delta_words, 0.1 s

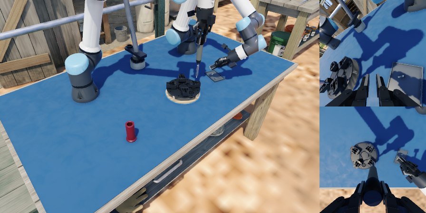R 204 463 1054, 0 100 0, 75 0 66, 35. L 328 695 1182, -77 62 15, 55 54 64, 15. Camera 788, 0 65 76, 100 0 0

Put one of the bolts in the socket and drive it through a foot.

R left 6 down 12 near 9 tipnear 1 close 9 L right 2 down 2 away 12 tipnear 15 cw 17 tipright 11
